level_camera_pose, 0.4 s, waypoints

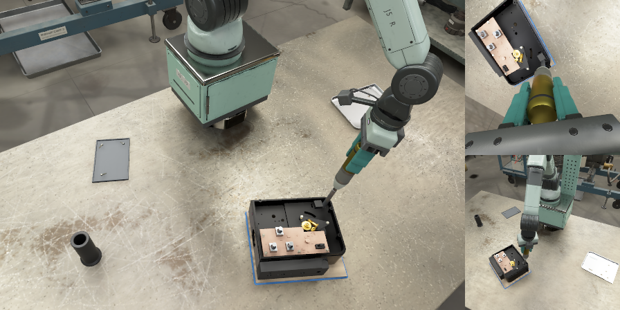R 313 591 448, -15 99 -8, 25 11 96, 33. Camera 829, 6 80 60, 100 -8 0
R578648362485599492525511596033

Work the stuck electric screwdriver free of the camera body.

R577647362489599489525513596000
